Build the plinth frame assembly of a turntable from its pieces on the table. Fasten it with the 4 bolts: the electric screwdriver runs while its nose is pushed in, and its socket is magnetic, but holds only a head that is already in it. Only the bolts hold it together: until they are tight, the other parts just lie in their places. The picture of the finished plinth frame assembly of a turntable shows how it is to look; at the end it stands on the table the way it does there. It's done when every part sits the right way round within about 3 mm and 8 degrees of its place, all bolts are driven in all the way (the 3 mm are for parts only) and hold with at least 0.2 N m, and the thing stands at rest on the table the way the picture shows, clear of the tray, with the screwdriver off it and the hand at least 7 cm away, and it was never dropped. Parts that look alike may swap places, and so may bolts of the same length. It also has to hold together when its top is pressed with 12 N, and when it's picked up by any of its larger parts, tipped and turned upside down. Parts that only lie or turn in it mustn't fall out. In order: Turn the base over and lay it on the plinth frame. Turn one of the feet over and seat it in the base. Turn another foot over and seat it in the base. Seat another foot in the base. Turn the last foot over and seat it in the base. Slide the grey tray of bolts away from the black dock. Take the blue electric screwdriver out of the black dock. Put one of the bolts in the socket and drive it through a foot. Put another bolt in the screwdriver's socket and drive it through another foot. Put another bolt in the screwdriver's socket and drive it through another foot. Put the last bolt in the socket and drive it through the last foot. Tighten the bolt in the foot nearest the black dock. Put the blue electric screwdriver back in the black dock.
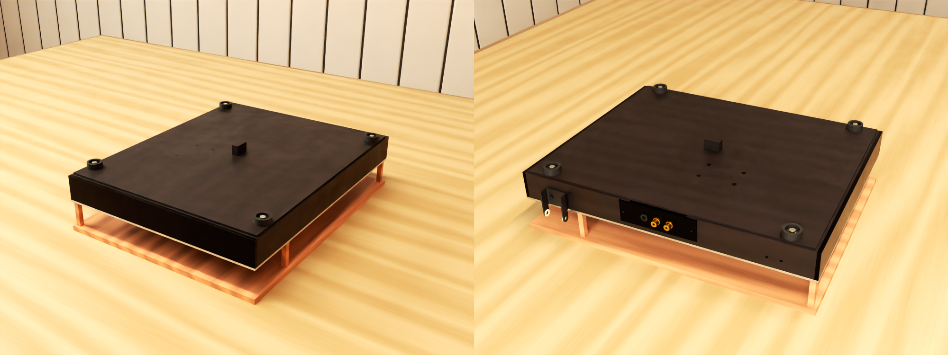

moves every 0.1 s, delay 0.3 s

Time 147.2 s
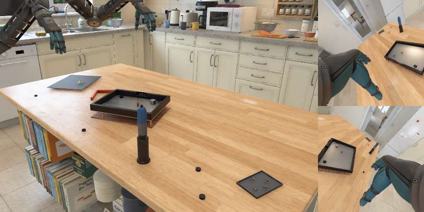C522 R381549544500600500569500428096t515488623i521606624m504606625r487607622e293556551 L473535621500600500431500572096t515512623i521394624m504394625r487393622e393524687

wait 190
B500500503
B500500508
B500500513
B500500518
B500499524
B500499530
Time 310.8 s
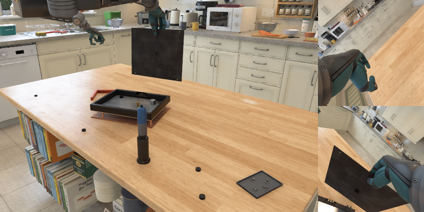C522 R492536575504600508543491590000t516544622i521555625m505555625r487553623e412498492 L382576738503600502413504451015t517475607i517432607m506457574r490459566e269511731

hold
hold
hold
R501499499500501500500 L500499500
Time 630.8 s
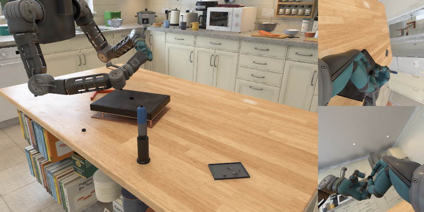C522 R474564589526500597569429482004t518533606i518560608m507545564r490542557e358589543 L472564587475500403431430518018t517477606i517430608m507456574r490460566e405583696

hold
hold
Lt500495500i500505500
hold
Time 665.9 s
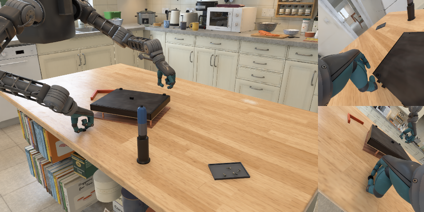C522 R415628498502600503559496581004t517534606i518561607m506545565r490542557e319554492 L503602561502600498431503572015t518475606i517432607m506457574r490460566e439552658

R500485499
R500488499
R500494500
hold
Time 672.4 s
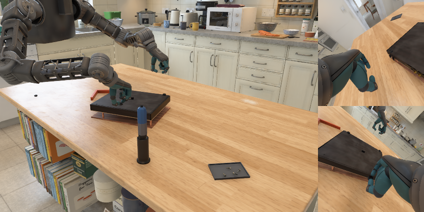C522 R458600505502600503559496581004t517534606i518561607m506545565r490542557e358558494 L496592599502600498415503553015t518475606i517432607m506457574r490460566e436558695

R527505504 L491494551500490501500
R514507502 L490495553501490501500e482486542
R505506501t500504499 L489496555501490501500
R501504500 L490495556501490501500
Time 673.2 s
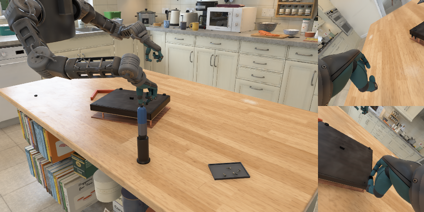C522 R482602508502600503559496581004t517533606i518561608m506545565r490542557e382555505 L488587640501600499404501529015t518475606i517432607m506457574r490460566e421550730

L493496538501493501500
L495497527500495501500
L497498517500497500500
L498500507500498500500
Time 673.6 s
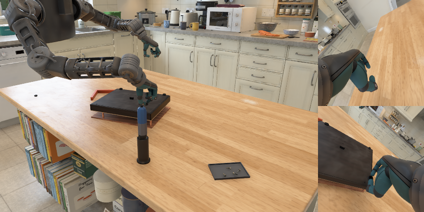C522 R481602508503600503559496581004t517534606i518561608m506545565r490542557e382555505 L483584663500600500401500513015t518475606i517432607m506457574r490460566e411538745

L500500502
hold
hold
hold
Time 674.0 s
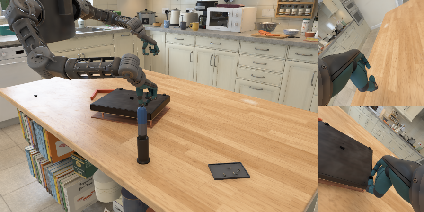C522 R481602508503600503559496581004t517534606i518561608m506545565r490542557e382555505 L482583671500600500400500508015t518475606i517432607m506457574r490460566e406530750

Rt501504498
hold
hold
hold
hold
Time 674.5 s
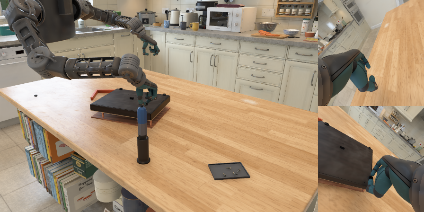C522 R481602508503600503559496581004t517534606i518561608m506545565r490542557e382555505 L482583671500600500400500508015t518475606i517432607m506457574r490460566e406530750

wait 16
Ri500496498
hold
R500502500
R499505501
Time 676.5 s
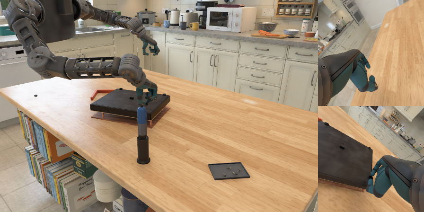C522 R481602508503600503559496581004t518534606i518561608m506545565r490542557e382555505 L482583671500600500400500508015t518475606i517432607m506457574r490460566e406530750

R498509501
R498512501
R499512501
R500511501
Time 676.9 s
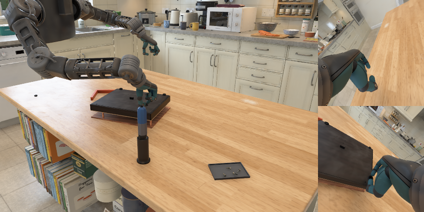C522 R481603508503600503559496580004t518534606i518561608m506545565r490542557e382555505 L482583671500600500400500508015t518475606i517432607m506457574r490460566e406530750

R499507500
R499504499
hold
hold
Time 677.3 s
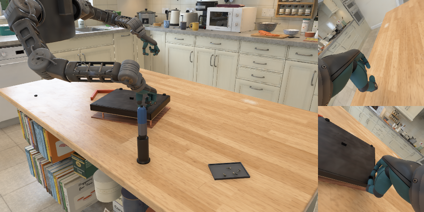C522 R481608508502600503559496581004t518534606i518561608m506545565r490542557e382557506 L482583671500600500400500508015t518475606i517432607m506457574r490460566e406530750

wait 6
R500501500
R500502500
R500503499
R500504499
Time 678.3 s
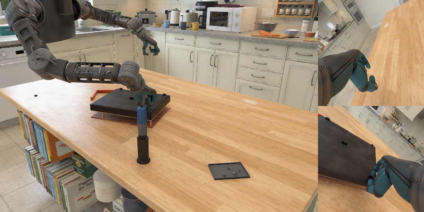C522 R481609508503600503559496581004t518534606i518561608m506545565r490542557e382557506 L482583671500600500400500508015t518475606i517432607m506457574r490460566e406530750

R500504499
R500503500t500503499
R500500500i501496498
hold
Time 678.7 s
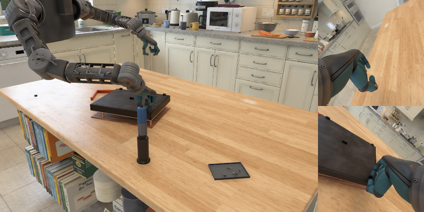C522 R481610508503600503559496580004t518534606i518561608m506545565r490542557e382557506 L482583671500600500400500508015t518475606i517432607m506457574r490460566e406530750

hold
Rt500504498
hold
hold
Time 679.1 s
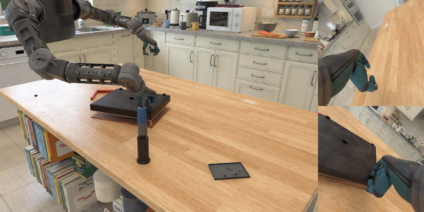C522 R481610508503600503559496581004t518533607i518560607m506545565r490542557e382557506 L482583671500600500400500508015t518475606i517432607m506457574r490460566e406530750

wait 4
Rt500503499
Ri500497499m500500501r500500501
Rt500502499i500498499m500500502r500500502
Rm500499503r500499503
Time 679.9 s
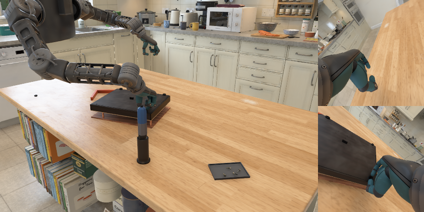C522 R481610508503600503559496581004t518533606i518560607m506545565r490542557e382557506 L482583671500600500400500508015t518475606i517432607m506457574r490460566e406530750

Rt500501499
Rm500500502r500499502
Ri500499499m500500502
Rt500501500m500500502r500500502
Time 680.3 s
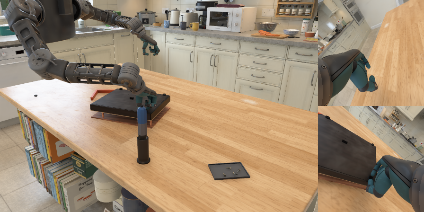C522 R481610508503600503559496581004t518533606i518560607m506544567r490541560e382557506 L482583671500600500400500508015t518475606i517432607m506457574r490460566e406530750

hold
Ri500499500m500500501
hold
Rt500500499i500499500
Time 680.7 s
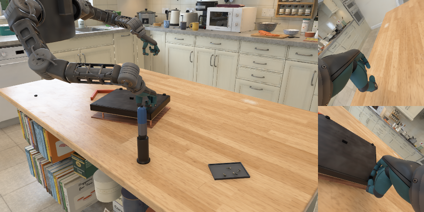C522 R481610508503600503559496581004t517533606i518560607m507544569r490541562e382557506 L482583671500600500400500508015t518475606i517432607m506457574r490460566e406530750

Rt500498500i500502500m500500499r500500499
Rt500496500i500504500
Rt500494502i499505500m500500501r500499500
Rt500496500m500500503r500499502
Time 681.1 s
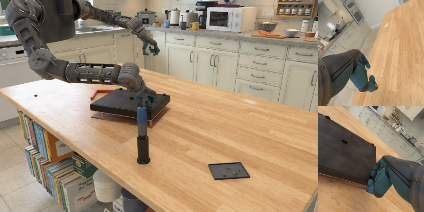C522 R481610508503600503559496581004t517533606i518560607m507543570r490541562e382557506 L482583671500600500400500508015t518475606i517432607m506457574r490460566e406530750

Rm500500504r500499503
Ri500501500r500500503
Rt500499500i500501500m500500502
R500499500i500501500
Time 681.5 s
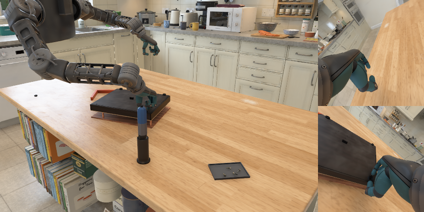C522 R481610508503600503559496581012t517528607i517565607m507543571r490540562e382557506 L482583671500600500400500508015t518475606i517432607m506457574r490460566e406530750

R500497500t500498500i500502500r500500501
R501493500
R502489499
R504485497
R505483496
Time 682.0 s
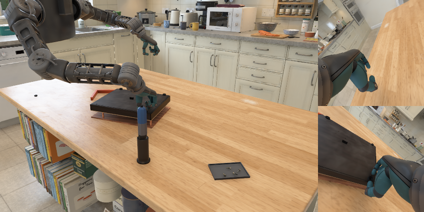C522 R481610508503600503559496581014t518527606i517567608m507543574r490540565e382557506 L482583671500600500400500508015t518475606i517432607m506457574r490460566e406530750

R505485497
R503490499
hold
R500499500
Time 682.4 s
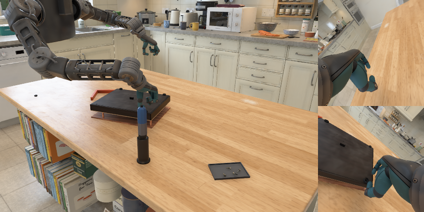C522 R482604507503600503559496581015t518526606i517568608m507543574r490540566e383555505 L482583671500600500400500508015t518475606i517432607m506457574r490460566e406530750

hold
hold
hold
R500500500
hold
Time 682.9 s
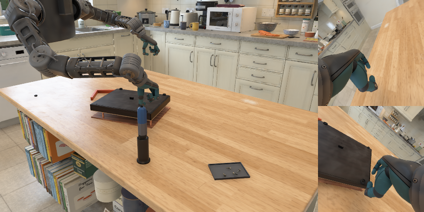C522 R483602507503600503559496581015t518526606i517568608m507543574r490540566e384554505 L482583671500600500400500508015t518475606i517432607m506457574r490460566e406530750

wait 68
B499498503
B496492511
B491484522
B486476534
B480469545
B475462555
B470456564
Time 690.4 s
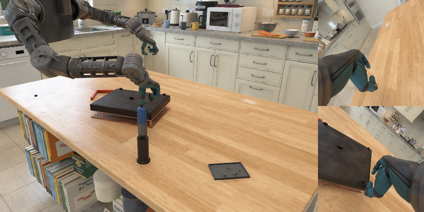C522 R484601508503600503558496582015t518526606i517568608m507543574r490540566e385554504 L480583673500600500400500506015t518475606i517432607m506457574r490460566e400530749

B464452571
B457450577
B452449581
B448450583
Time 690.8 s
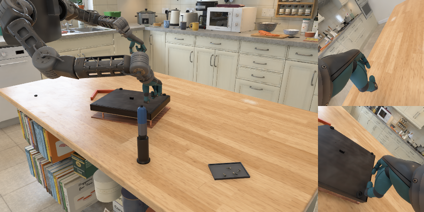C522 R487602518502600503544496590015t518526606i517568608m507543574r490540566e390554499 L457583680500600500400500490015t518475606i517432607m506457574r490460566e368530744

B445453584
B444458583
B444463581
B445468577
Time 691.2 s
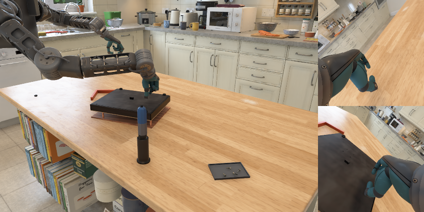C522 R483602535501600504523496597015t518526606i517568608m507543574r490540566e393554495 L417583686500600500405500468015t518475606i517432607m506457574r490460566e317530729

B448473571
B452479563
B459485554
B467489544
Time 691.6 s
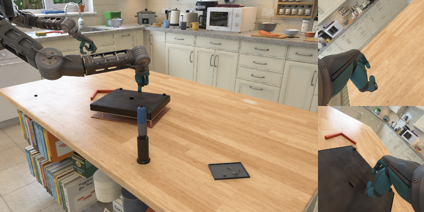C522 R470602555500600504500496600015t518526606i517568608m507543574r490540566e392554496 L372583687500600500415500447015t518475606i517432607m506457574r490460566e264530706

B475493534
B483496523
B492498511
hold
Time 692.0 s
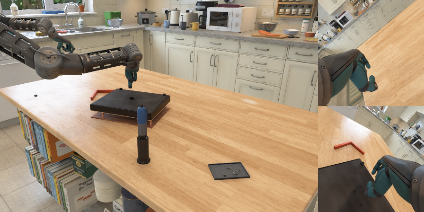C522 R456602570499600504484496599015t518526606i517568608m507543574r490540566e389554499 L338583685500600500425500434015t518475606i517432607m506457574r490460566e229530686

hold
hold
hold
hold
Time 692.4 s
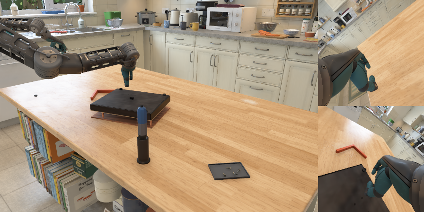C522 R452602574500600504480496598015t518526606i517568608m507543574r490540566e388554500 L329583684500600500427500431015t518475606i517432607m506457574r490460566e221530681

hold
hold
hold
hold
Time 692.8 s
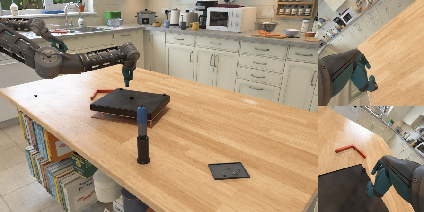C522 R453602574500600504480496598015t518526606i517568608m507543574r490540566e388554500 L330583684500600500427500431015t518475606i517432607m506457574r490460566e221530681

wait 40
L503501498500501500500
L507502495500503500500
L514503489500507500500
L522505483500511500500
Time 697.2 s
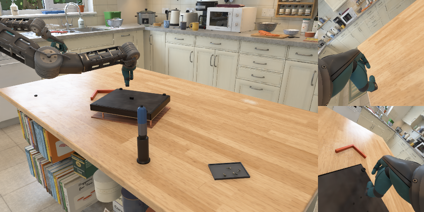C522 R453602574500600504480496598015t518526606i517568608m507543574r490540566e388554500 L330583684500600500427500431015t518475606i517432607m506457574r490460566e221530681

L529507478500515500500
L534509475500517499500
L536509472500519499500
L537509471500520500500
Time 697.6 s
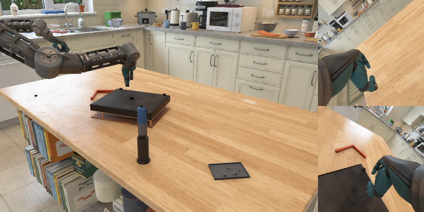C522 R453602574500600504480496598015t518526606i517568608m507543574r490540566e388554500 L334584681500600500423500436015t518475606i517432607m506457574r490460566e225536681

L536509471500520500500
L535509472499520499500
L531509473499520499500
L527509473500519499500
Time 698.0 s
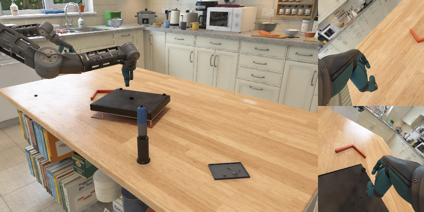C522 R453602574500600504480496598015t518526606i517568608m507543574r490540566e388554500 L349588669500600500408500460015t518475606i517432607m506457574r490460566e237547679

L523509473500519499500
L521508473500520499500
L517508473500520499500
L514507473500520499500
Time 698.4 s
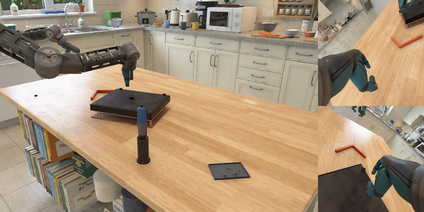C522 R453602574500600504480496598015t518526606i517568608m507543574r490540566e388554500 L362592658500600499401500488015t518475606i517432607m506457574r490460566e250553677

L508508474499519500500
L504509475499519500500
L499511475499520500500
L495511476500520499500
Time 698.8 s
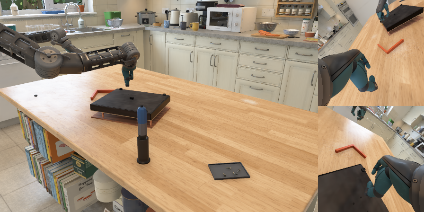C522 R453601574500600504480496598015t518526606i517568608m507543574r490540566e388554500 L369595648501600499401501512015t518475606i517432607m506457574r490460566e258556675

L491511477500520499500e502499500
L488510478500519500500
L484509480500519500500
L480508479499520500500
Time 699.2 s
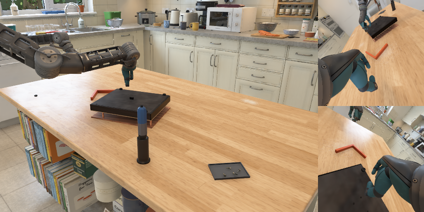C522 R453602574500600504480496598015t518526606i517568608m507543574r490540566e388554500 L370599637501600498409501542015t518475606i517432607m506457574r490460566e262557673

L476508480499520500500
L473508481499520500500
L469509482500520500500
L466510481500520500500
